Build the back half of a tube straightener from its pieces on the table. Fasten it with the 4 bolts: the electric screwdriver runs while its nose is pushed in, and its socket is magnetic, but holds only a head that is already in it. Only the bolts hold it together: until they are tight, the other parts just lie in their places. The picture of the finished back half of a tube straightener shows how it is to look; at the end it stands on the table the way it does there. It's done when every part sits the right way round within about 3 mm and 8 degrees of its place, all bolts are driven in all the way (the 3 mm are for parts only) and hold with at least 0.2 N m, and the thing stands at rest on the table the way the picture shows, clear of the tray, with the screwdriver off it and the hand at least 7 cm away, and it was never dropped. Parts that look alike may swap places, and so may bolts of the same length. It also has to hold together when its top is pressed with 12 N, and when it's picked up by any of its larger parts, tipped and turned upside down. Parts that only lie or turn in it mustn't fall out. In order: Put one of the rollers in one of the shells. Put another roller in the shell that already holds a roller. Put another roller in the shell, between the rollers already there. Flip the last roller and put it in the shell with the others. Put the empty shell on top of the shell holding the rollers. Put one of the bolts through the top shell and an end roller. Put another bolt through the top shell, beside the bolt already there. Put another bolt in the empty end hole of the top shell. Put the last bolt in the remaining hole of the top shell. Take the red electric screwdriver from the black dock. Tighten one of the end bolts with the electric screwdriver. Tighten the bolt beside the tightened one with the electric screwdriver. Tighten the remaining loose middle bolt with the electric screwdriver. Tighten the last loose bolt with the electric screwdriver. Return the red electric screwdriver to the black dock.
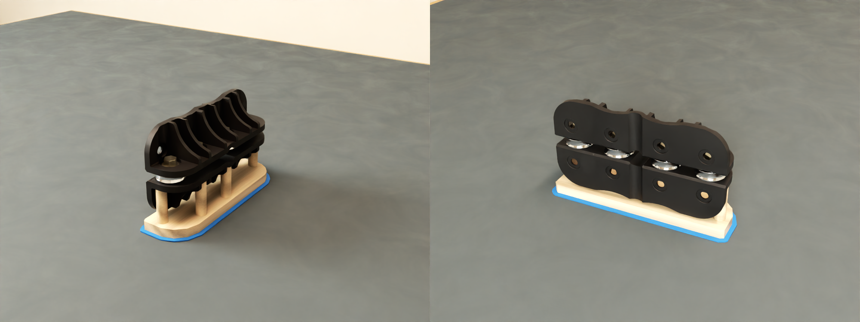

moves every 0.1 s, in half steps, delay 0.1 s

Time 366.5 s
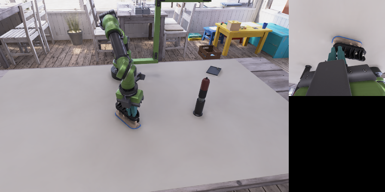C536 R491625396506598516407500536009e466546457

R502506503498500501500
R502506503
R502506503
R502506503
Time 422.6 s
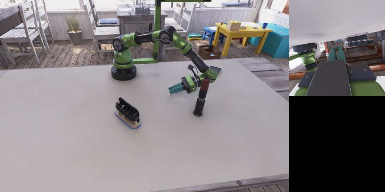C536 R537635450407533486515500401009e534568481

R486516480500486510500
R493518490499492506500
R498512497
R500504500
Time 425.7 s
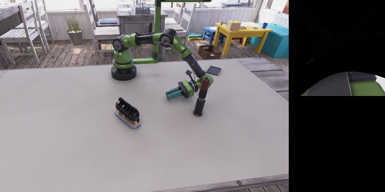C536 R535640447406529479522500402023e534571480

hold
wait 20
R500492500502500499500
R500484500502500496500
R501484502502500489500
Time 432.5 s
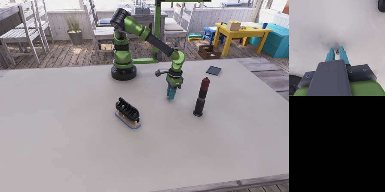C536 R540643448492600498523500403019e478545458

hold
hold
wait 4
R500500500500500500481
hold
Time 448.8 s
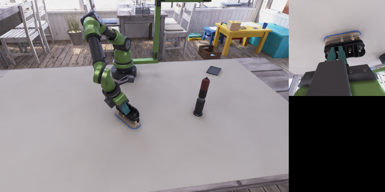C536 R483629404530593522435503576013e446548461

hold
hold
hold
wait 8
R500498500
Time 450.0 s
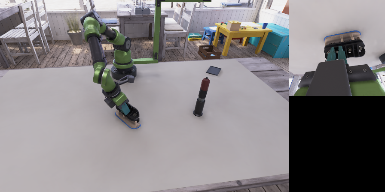C536 R483629404530593522435503576013e446548461

R498488497
R495476493
R503466493498500501500
R515464497497498502500
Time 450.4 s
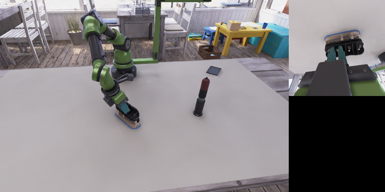C536 R483626403530593522435503576013e446547461

R537464504496498505500
R560466512497498507535
R581468519496498508500
R593468521493500507500
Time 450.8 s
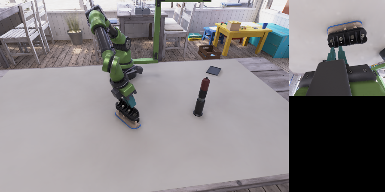C536 R492619405526594520434502575013e451543463

R597468520491500509500
R595468521492498510500
R595466521492498510500e549488505
R596466519493498507500
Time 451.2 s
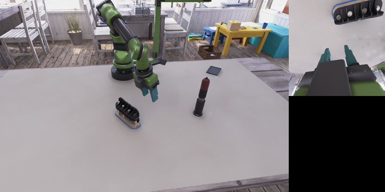C536 R513612409519597515433502574048e463537465

R596468519493498507500
R597468517492498510500
R599466519492498510500
R597464520493498507500
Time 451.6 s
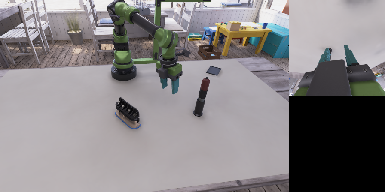C536 R534604413512599510432501573048e475536466

R596464519493498507500
R595468517491498509500
R594470520491498509500
R589472519493498507500
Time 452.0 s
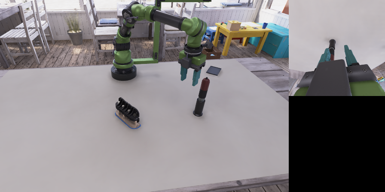C536 R554597417506600505431501572048e491540466

R576474515495498506500
R560478512496498505500
R545484508495498503500
R531488505497500502500
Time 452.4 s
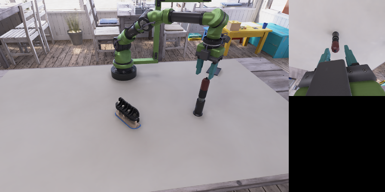C536 R569592421501600501430500571048e508548468

R515494504
R506498501
hold
hold
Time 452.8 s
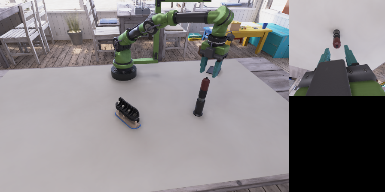C536 R572591421500600500430500571048e514552469

hold
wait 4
R499504498
R497512500
R497524500500498500500
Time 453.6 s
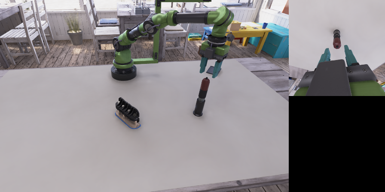C536 R572592421500600500430500571048e513551469

R497536500
R497548500e476494487
R497558500
R498564501
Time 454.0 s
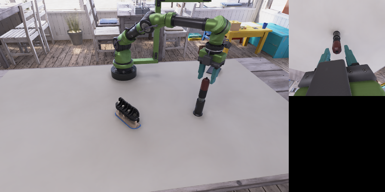C536 R571600421500600500429500571048e510550468

R498556501
R500544500
R502532499
R502522499
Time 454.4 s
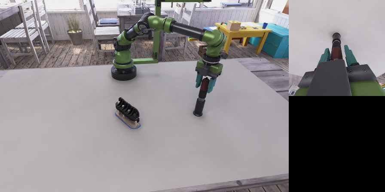C536 R571611421500600500430500571048e507551465

R500518500
R500514500
R500508500
hold
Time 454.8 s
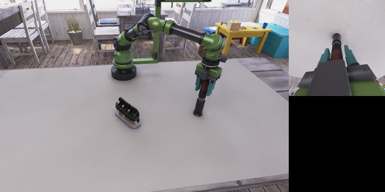C536 R571615421500600500430500571048e507551464

hold
R500500500500500500460
R500500500500500500460
R500500500500500500460
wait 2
R500500500500500500466
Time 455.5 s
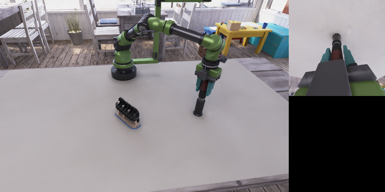C536 R571615421500600500430500571034e507551464

R500500500
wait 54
R500498500
R500492500
R500482500
R500474500
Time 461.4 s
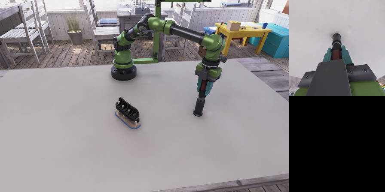C536 R571614421500600500430500571032e507551464

R500464500
R500450500
R500438500
R500432497
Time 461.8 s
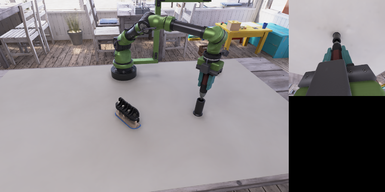C536 R571604421500600500429500571032e509550467

R500432497
R499444498500498500500
R486458498500492500500
R464472491500482500500
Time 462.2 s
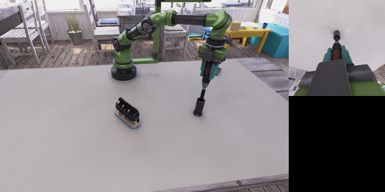C536 R571593421501600500429500570032e512550468

R441480482500470500500
R424490478500460500500e427460490
R408496474500452500500
R400496472500448500500
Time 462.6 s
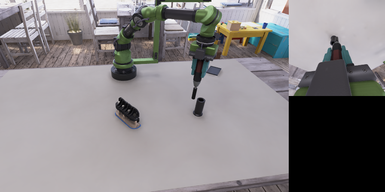C536 R555590416501600500411501546032e497541467

R399494470501446502500
R398494469501446502500
R398496469500446500500
R401496469500446500500
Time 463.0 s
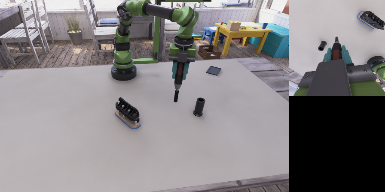C536 R533589409501600500400501508032e482535468

R402496471500446500500e443490503
R402494471501446502500
R402494471500446503500
R403494473498446501500
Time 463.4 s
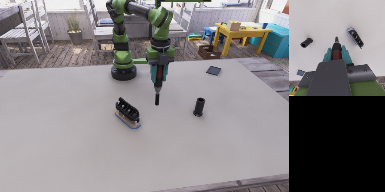C536 R512588403500600500405500469032e471534469

R404498474500448500500
R411500477500454500500
R426506481500462500500e462506497
R446516486500472500500
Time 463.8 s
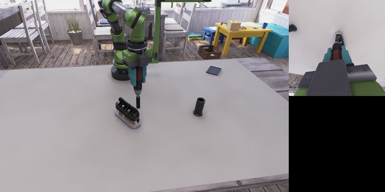C536 R495588398501600500419500441032e465533470

R467524491500482500500
R487526495
R497522500
hold
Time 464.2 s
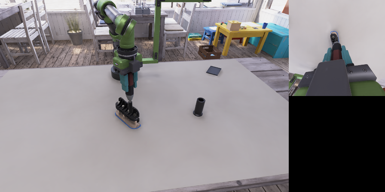C536 R489594397501600500426501433032e459535469

hold
hold
hold
R500498500
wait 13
R500500500
R502504503
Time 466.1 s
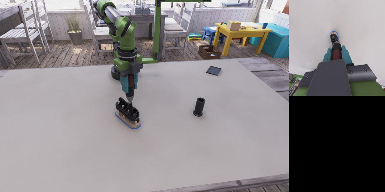C536 R489595397501600500426500433032e459535469

R503508505
R505508504
R505508504
R506506505
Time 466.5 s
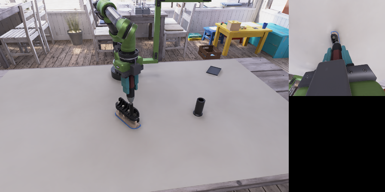C536 R490597398501600500426500433032e459535469

R507502507
R509500509
R509500509
R509502506
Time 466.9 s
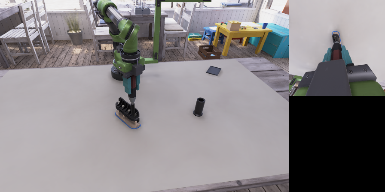C536 R492598399501600500426500433032e459534470

R509502506
R505504504
R501504502
R500504500
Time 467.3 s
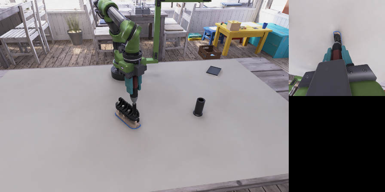C536 R493599400501600500426500433032e459534470

R500502500
R500504500
R498506501
hold
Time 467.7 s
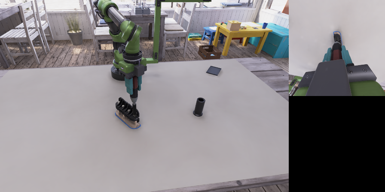C536 R493599400501600500426500433032e459534470

R500506500
R500508500
R500510500
R498510501
